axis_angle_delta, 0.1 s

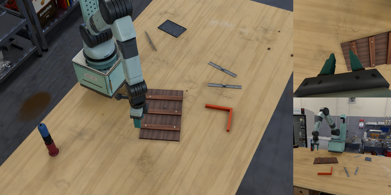R 320 -219 134, -2 -1 -100, -33 94 -1, 44. Camera 917 -1001 1465, -37 53 -77, 86 51 -6

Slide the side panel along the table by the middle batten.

position: 1.2 5.0 -1.6; rotation: 0.33 -0.27 0.90 1.7
